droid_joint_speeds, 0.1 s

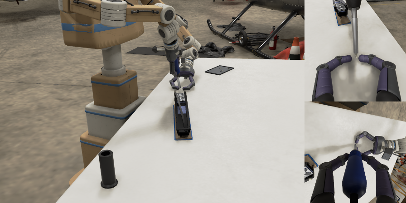R joints 84 23 -92 86 -62 13 54, 397 -61 121, -12 48 -87, -15 85 50, 26, tips 0 -22 146, 0 21 146. L joints 38 26 -69 78 -31 6 121, 387 0 6, 15 -85 -50, -98 -18 0, 15, tips 0 16 130, 0 -15 131. Torso joints 497. Base. Camera 1042 -1380 558, -47 80 -37, 87 49 -6

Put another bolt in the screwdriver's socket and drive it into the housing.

[0.01, 0.02, 0.01, 0.03, -0.01, 0.00, 0.01, 0.91, 0.000, 0.000, 0.000, 0.000, 0.000, 0.000, 0.00, 0.00, 0.00, 0.00, 0.00, 0.00, 0.00, 0.88, 0.000, 0.000, 0.000, 0.000, 0.000, 0.000, 0.000, 0.000, 0.000, 0.00]
